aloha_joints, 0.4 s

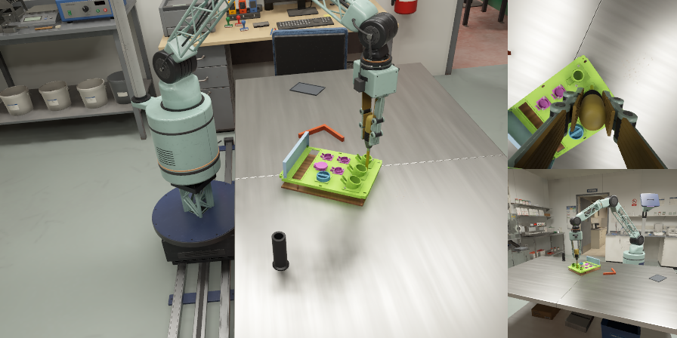R joints 95 42 79 0 59 122, -47 -890 948, 1 0 -100, -60 -80 -1, 34. Torso joints 6. Base. Camera -1257 -1310 1708, 66 49 -57, 55 -83 -9
[1.658, 0.729, 1.378, 0.005, 1.038, 2.125, 0.19, 0.006, 0.000, 0.000, 0.000]

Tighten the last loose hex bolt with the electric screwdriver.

[1.658, 0.727, 1.371, 0.003, 1.050, 2.127, 0.14, 0.006, 0.000, 0.000, 0.000]
